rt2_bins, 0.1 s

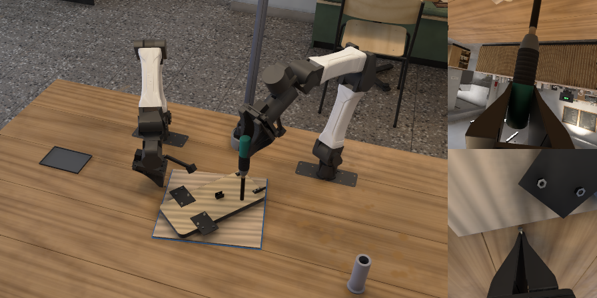R 298 -189 13, 4 -18 -98, 98 18 0, 1. L 367 102 288, 72 -46 -51, 54 84 0, 30. Camera 1355 363 1150, -73 -24 -64, -32 95 1

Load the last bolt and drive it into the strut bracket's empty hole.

0 128 128 128 128 129 128 224 128 128 128 128 128 128 188
